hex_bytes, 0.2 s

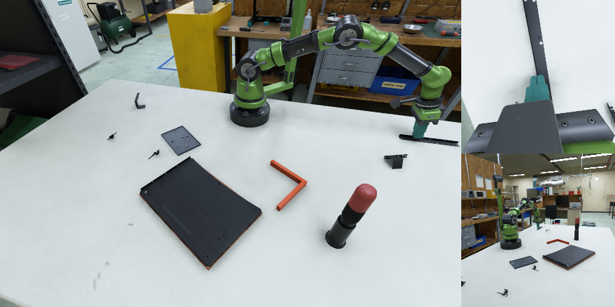R 673 524 637, 25 97 -7, -26 0 -97, 0. Camera 542, -2 69 73, 100 2 0

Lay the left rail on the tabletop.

800800800800800800F71
